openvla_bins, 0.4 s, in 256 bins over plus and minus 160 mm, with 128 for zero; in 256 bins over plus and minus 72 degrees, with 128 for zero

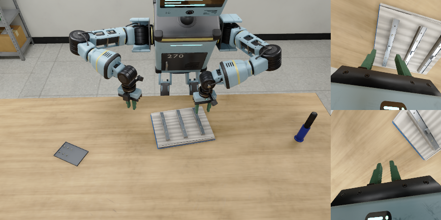R -176 -20 1330, 0 69 73, 92 29 -27, 22. L 199 1 1367, 0 69 73, -98 14 -13, 54. Base. Camera 1871, 0 -68 -73

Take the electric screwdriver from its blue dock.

128 128 128 128 128 128 51 176 99 84 128 129 129 124 128 128 128
